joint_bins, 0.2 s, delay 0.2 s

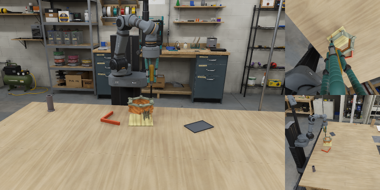R joints -2 -47 8 97 -24 87 -80, 420 247 252, 0 3 -100, 97 24 1, 30. Torso joints 679. Base. Camera 1675 315 595, -94 -9 -33, -10 100 0

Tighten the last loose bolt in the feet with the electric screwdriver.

138 124 117 140 141 115 124 40 128 128 128 128
